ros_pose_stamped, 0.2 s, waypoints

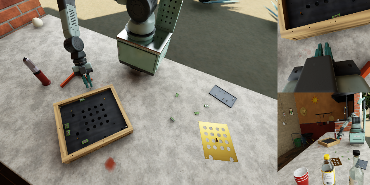R 329 -182 40, 38 46 -81, 77 -64 0, 11. Camera 604 231 644, -51 -19 -84, -44 89 6
pose: {position: {x: 0.3291, y: -0.1824, z: 0.0403}, orientation: {x: -0.859, y: -0.406, z: -0.281, w: 0.133}}
gripper: {position: 0.0111}

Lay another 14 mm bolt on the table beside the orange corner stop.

pose: {position: {x: 0.3287, y: -0.1831, z: 0.0367}, orientation: {x: -0.845, y: -0.404, z: -0.316, w: 0.151}}
